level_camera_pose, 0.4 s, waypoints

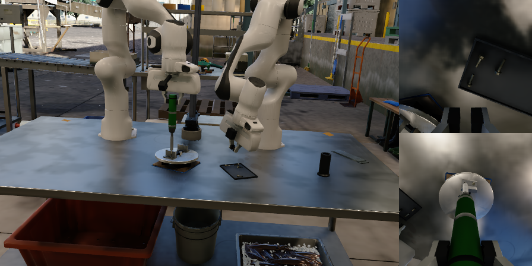R -88 276 1433, -1 100 -1, -94 -1 33, 30. L 156 466 1489, -23 96 13, 57 24 -79, 10. Camera 1309, 1 27 96, 100 -4 0
R478569608499600499406499533030 L539617622477596513557524421010

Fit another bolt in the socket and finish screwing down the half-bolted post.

R478569608499600499405499533000 L541625624494599512527514405010
